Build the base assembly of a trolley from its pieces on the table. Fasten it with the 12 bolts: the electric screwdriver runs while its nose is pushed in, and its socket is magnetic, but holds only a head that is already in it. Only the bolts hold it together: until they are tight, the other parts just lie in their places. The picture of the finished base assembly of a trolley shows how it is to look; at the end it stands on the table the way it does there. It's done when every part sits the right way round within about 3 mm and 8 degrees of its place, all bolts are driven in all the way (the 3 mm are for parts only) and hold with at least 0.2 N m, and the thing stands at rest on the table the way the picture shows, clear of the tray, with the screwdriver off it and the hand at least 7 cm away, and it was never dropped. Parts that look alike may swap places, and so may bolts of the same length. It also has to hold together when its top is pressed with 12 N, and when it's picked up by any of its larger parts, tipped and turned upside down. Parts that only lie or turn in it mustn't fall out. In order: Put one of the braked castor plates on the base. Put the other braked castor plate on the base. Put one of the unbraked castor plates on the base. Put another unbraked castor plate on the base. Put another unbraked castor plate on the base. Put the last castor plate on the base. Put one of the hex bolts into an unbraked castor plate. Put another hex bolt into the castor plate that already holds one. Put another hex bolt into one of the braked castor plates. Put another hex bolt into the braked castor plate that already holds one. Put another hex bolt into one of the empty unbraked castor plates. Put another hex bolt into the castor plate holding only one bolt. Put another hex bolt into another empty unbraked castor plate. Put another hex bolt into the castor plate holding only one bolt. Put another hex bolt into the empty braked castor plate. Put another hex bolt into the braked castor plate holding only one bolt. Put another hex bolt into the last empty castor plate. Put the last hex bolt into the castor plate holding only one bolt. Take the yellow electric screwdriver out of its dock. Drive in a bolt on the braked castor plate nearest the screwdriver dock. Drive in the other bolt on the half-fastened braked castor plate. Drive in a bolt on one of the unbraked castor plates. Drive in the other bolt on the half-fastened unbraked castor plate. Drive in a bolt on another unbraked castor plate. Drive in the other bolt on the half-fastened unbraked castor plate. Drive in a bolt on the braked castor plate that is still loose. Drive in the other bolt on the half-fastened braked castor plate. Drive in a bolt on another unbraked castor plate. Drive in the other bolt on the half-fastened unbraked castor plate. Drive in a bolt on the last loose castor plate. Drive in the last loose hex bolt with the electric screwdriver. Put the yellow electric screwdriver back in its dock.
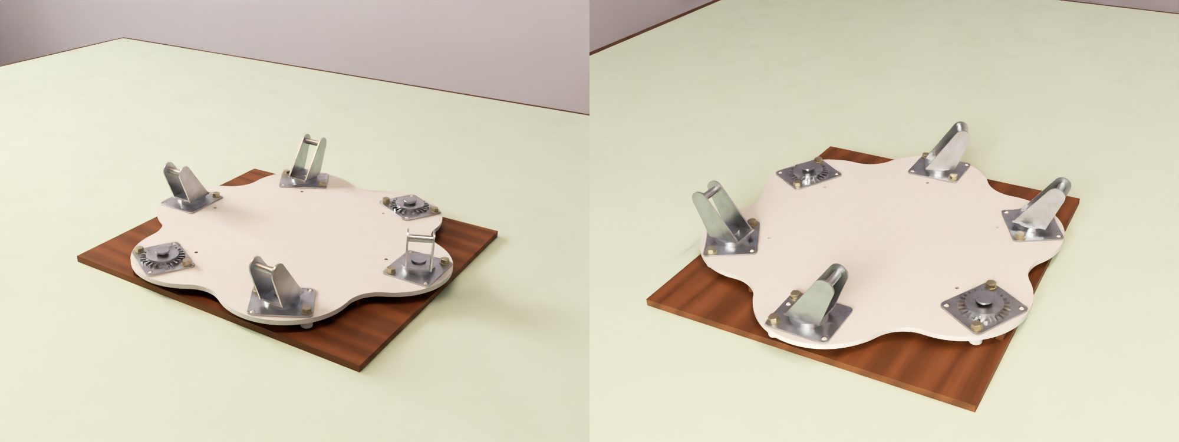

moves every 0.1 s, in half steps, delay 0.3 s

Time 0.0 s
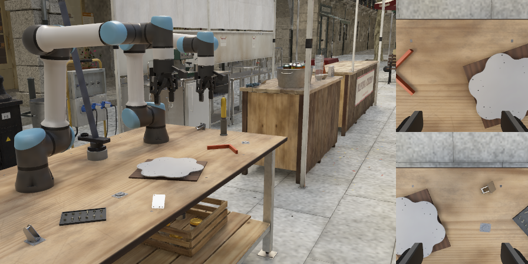C512 R471552617500600500449500414085 L511564712500600500449500414085

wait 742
R500500500500500500460 L500500500500500500460
R496506499500500500460 L503504505500498500460
R488516498500502500460 L508510515500496500460
R478534498500506500460 L518518531500494500480
R471550497500508500500 L528528547500490500500
R460564495500510500500 L537538562500484500500
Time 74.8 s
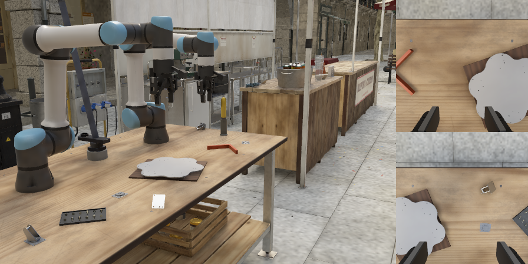C512 R471553617500600500449500414063 L512565712500600500450500413043

R449574496498512499500 L544546573500482500500
R444580495498512499500 L547550578500482500500
R442578491500512500500 L547550578501482498500
R442580491500512500500 L548548579501482498500
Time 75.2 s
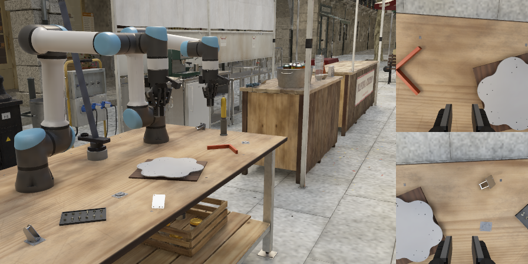C512 R464563616499600500444500417024 L518571722500600500457500410024

R441582493498512499500 L550548581501482498500
R444584492498512499500 L550546581501482498500
R444580490499512502500 L548544579501480498500
R442580491499512502500 L548542577501480498500
